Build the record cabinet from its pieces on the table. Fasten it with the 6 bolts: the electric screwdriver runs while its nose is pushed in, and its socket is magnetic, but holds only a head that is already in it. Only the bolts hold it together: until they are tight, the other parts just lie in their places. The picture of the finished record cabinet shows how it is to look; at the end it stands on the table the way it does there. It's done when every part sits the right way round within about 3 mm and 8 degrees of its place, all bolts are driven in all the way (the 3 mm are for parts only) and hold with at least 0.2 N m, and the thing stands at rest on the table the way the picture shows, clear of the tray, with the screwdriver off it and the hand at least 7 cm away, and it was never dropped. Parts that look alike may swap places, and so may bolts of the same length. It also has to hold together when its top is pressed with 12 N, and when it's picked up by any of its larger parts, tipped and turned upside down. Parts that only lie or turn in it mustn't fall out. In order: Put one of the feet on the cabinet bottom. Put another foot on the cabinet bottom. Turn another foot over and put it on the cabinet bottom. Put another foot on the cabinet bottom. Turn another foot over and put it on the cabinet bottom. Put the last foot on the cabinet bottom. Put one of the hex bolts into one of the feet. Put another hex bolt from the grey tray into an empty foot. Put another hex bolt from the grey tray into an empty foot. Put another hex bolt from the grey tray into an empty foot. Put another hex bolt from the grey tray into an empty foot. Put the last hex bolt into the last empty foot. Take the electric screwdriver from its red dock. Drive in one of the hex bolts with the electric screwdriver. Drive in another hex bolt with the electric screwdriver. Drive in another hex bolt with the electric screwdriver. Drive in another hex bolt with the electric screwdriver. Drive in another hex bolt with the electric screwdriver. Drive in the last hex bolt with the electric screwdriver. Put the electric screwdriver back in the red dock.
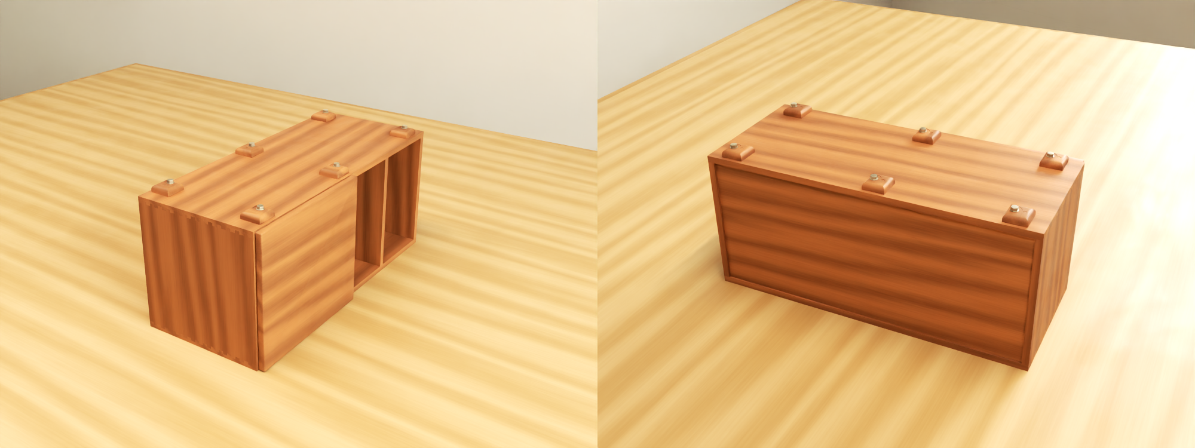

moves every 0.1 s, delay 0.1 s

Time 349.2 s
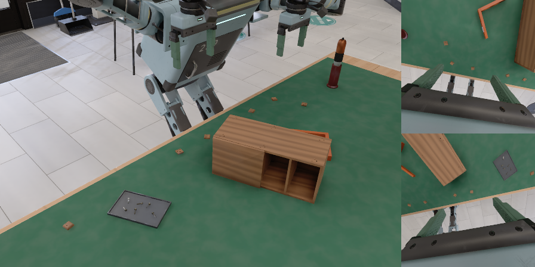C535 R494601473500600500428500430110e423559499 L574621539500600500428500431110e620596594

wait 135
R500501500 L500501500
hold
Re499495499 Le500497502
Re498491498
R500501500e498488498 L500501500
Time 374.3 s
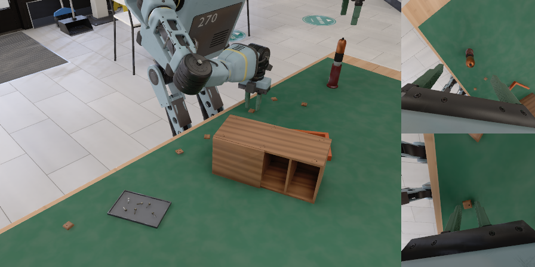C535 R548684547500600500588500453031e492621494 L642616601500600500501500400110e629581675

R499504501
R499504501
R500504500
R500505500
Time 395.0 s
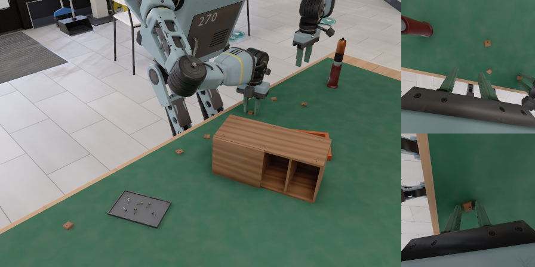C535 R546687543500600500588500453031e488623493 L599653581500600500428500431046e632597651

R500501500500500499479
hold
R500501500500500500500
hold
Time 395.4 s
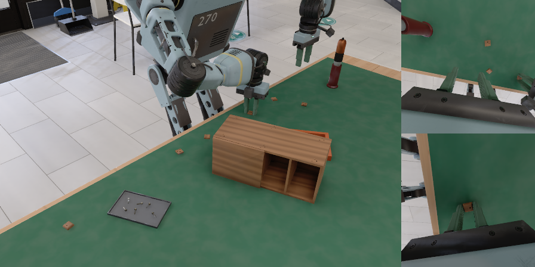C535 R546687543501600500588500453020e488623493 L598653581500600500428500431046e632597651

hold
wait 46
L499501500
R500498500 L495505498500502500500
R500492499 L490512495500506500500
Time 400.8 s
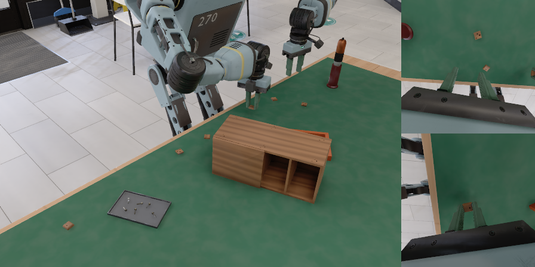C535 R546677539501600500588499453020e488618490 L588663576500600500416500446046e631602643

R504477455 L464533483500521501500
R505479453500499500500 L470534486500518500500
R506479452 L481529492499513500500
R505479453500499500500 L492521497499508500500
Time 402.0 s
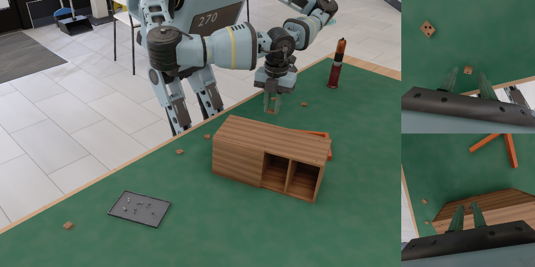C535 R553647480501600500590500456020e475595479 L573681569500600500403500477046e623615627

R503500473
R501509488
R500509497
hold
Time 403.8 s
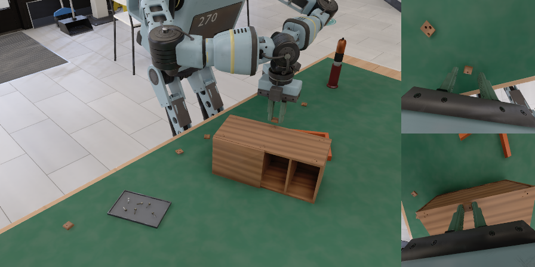C535 R553648471501600499590499457020e477594479 L573681569500600500403500476046e623615627

R498508495
R499507496
R500505498
R501503500
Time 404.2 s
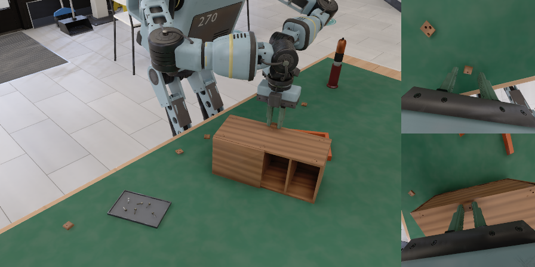C535 R553651469500600500590500457020e476596479 L573681569500600500403500476046e623615627

R500503500
R500503500
R500503500
R500503500
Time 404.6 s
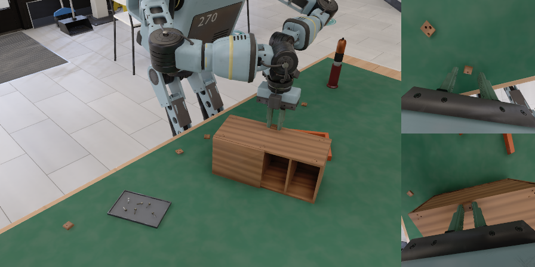C535 R553653469501600500590500457020e476596479 L573681569500600500403500476046e623615627

hold
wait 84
L500501499500500500485
L500502499
L500503500
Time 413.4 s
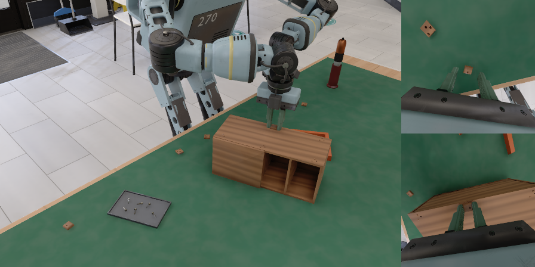C535 R553653469500600500590500457020e476596479 L573681569500600500403500476040e623615627

L500504500
L501505500
L500505500
L500505501
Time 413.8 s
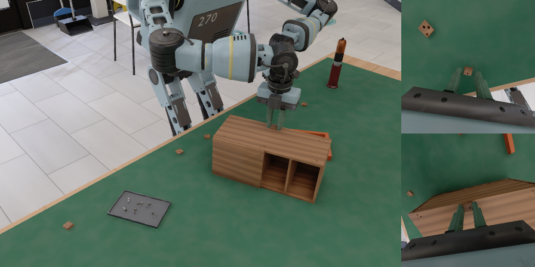C535 R553653469500600500590500457020e476596479 L573683569500600500403500477031e623616627

L500504500500499501500
L500504500
L500504500
L500505500
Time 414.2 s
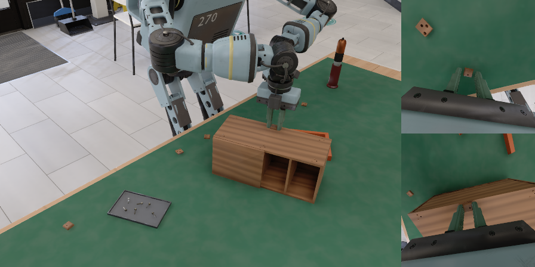C535 R553653469500600500590500457020e476596479 L573685570499600500403499476031e623617627

L500505499
L500505500
L500504500
R500500500 L500500500
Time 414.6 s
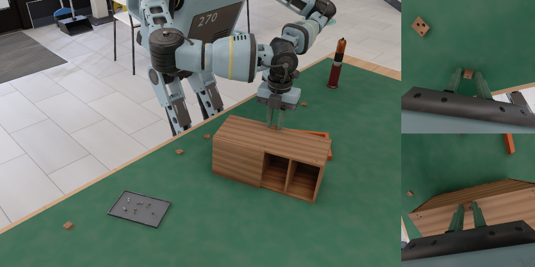C535 R553653469500600500590500457020e476596479 L573687569499600500403499476031e622618628

hold
hold
hold
hold
hold
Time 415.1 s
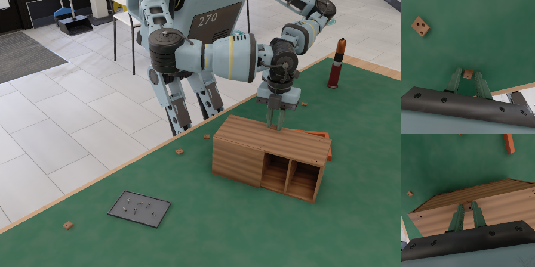C535 R553653469501600500590499457020e476596479 L573687569499600500403499476031e622618628

L500500500500500500479
hold
hold
hold
hold
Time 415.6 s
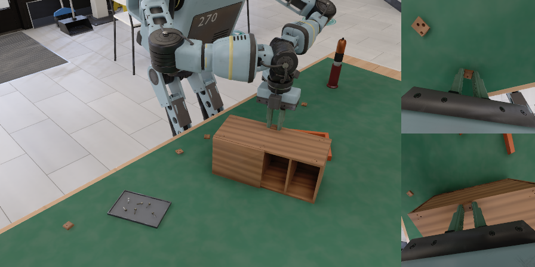C535 R553653469501600500590499457020e476596479 L573687569499600500403499476020e622618628

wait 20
R500500500500500500514
R500500500500500500509
hold
hold
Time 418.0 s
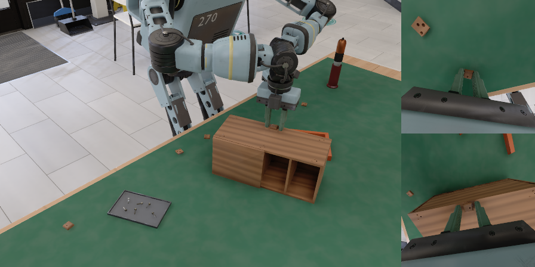C535 R553653469501600500590499457029e476596479 L573687569499600500403499476020e622618628

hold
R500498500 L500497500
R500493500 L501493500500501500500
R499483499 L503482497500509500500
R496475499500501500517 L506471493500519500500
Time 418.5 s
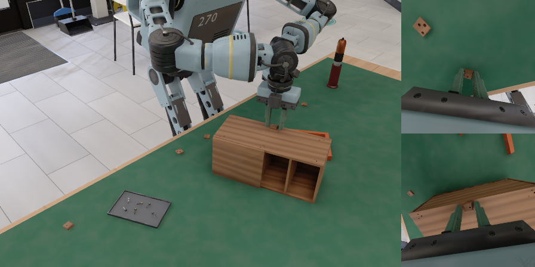C535 R553651469501600500590500457029e476596479 L573685570499600500403499476020e623617628

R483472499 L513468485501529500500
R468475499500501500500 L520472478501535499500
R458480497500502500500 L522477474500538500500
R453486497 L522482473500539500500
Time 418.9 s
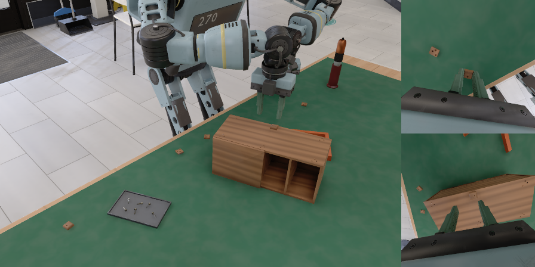C535 R546640468501600500590499456046e469592477 L578673564500600501401500515020e625608624

R453489497501502501500 L523485474500538500500e501479487
R453489497500503501500 L523485474500539500500
R453488498 L523485475499539500500
R453487498501502500500 L522485476499539500500
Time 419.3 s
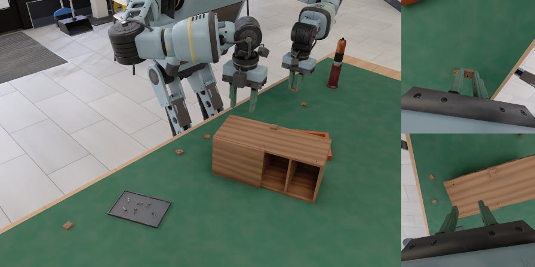C535 R526635467500600499588499453046e450589477 L588666552500600501426499567020e626599618

R456485498501502500500 L522484475499539499500
R461485498 L522483475500539499500
R471488498500501500500 L523482475500539500500
R481492498 L524481474500539500500e495485484
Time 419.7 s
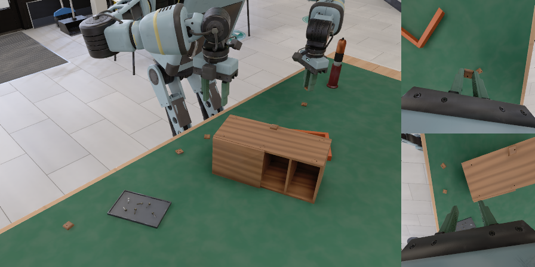C535 R507629466501600500587499451046e432586481 L598659542500600500474500597020e625594613

R491497499e493495503 L524480473500537500500
L522480474500534499500
L517484479499526499500
L511491487499517500500
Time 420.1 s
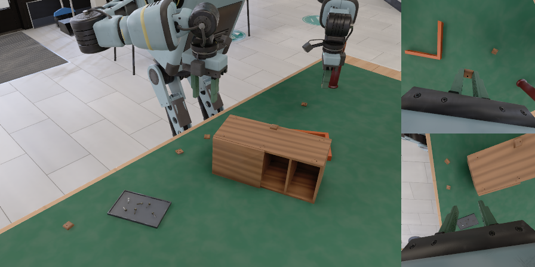C535 R502626466501600500587499450046e427584483 L608650530500600500528500596020e621588605

L506494494499509500500
hold
L500500500
hold
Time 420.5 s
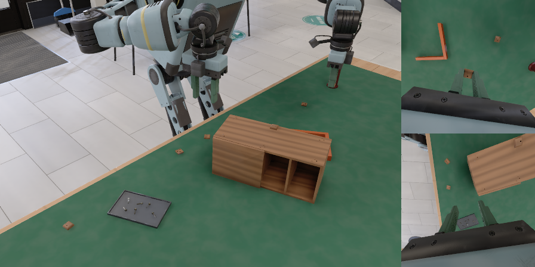C535 R502627466501600500587499450046e427584483 L611647527500600499544500590020e620587603

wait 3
B501498500
B502495500
B504490500
L500500499501500500500 B507486500
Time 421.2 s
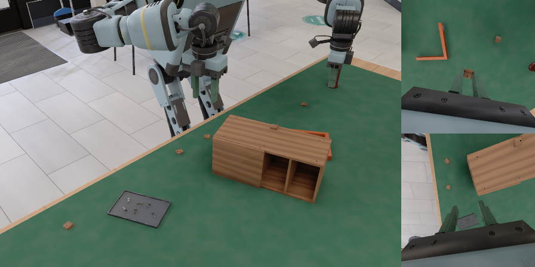C535 R501626465501600500587499450046e427584482 L611647526500600499543501590020e620587602

B509482500
B510478500
B512474500
B513471500
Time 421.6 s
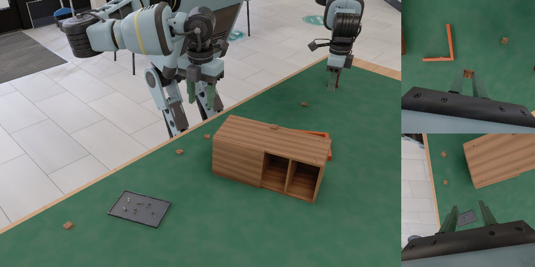C535 R499627457501600500587499450046e424584474 L608648518500600500543500590020e617587594

B514469500
B516466500
R500500500 B517465500
B517463500
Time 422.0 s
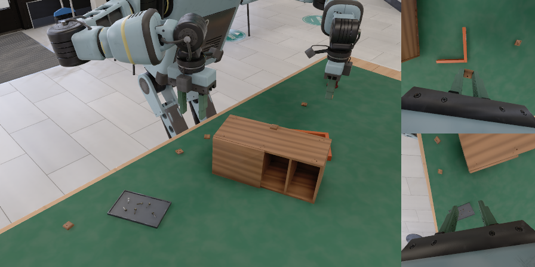C535 R493626443501600500587499450046e418584460 L602647504500600500543500590020e611587580

B517462500
B517462500
B517462499
B517462499
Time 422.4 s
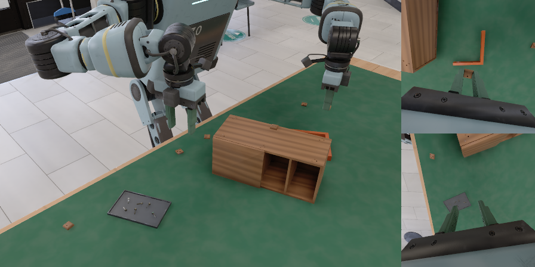C535 R486627427501600500587499450046e412584444 L596647488500600500543500590020e605587564

B517464500
B516466500
B515468500
B514471500
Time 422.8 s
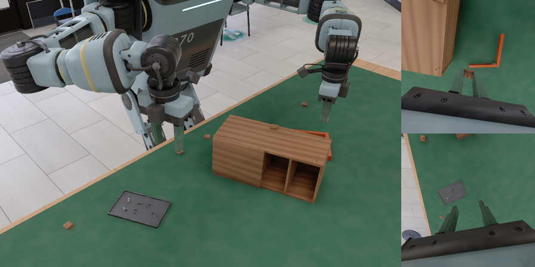C535 R480627410501600500587499450046e405584428 L589648471500600500544500590020e598587548

B512474500
B510477500
B509481500
B507486500
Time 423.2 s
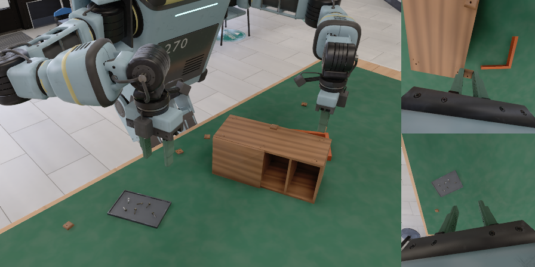C535 R475627398501600500586499450046e401584416 L585648459500600500544500590020e594587536

B505490500
B503494500
hold
hold
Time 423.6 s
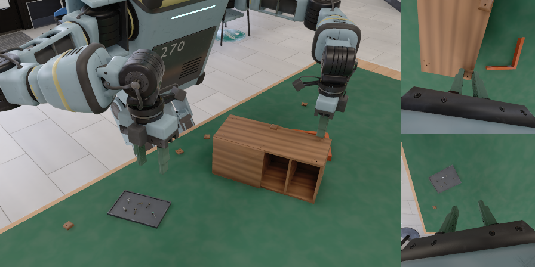C535 R473627394501600500586499450046e399584411 L583648454500600500544500590020e592587531

hold
hold
hold
hold
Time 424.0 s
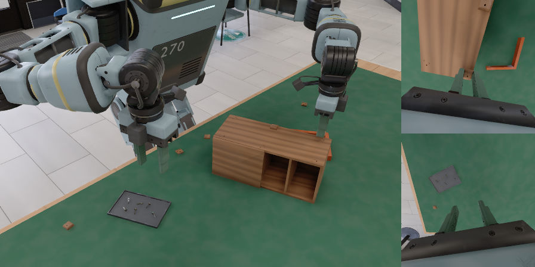C535 R474626394501600500586499450046e399584411 L583647455500600500544500590020e592587531

hold
hold
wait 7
R501501501
R505505503500498500500
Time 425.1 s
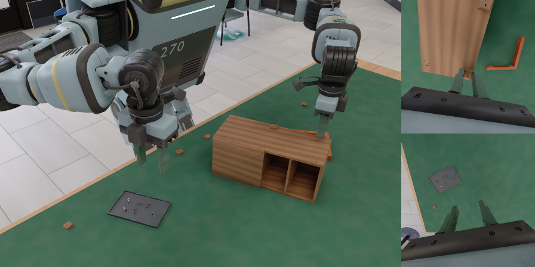C535 R473627394501600500586499450046e399584411 L583647454500600500544500590020e592587531

R511511508500496500500
R518520516500492500500
R523527524500489500500
R524530530500486500500
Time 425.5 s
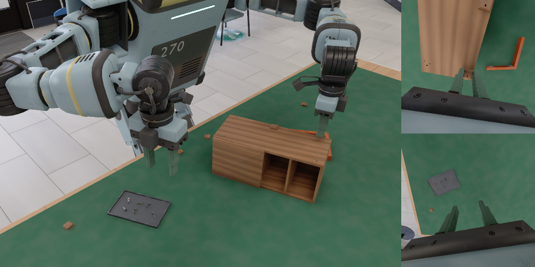C535 R479633399501600500591499457046e402586410 L583647454500600500544500590020e592587531

R521531536500485500500
R517530540500484500500
R513528542500484500500
R509527545500483500500e515511498
